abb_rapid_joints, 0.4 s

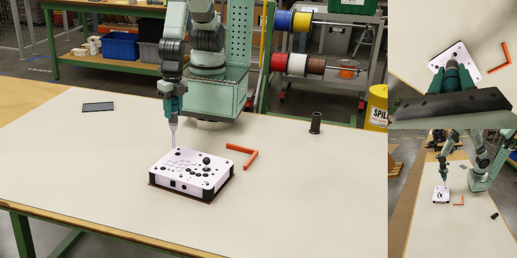R joints 2 27 5 118 -4 35 -54, 417 -14 220, 0 0 -100, -86 51 0, 33. Camera 1645 509 829, -84 -31 -45, -34 94 0
MoveAbsJ [1.7,27.4,4.7,117.9,-3.7,34.7,-53.6], vmax, fine, tool0;
g_MoveTo 33.3;

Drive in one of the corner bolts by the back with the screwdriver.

MoveAbsJ [2.6,36.5,4.4,100.3,-3.8,42.9,-54.0], vmax, fine, tool0;
g_MoveTo 0.0;
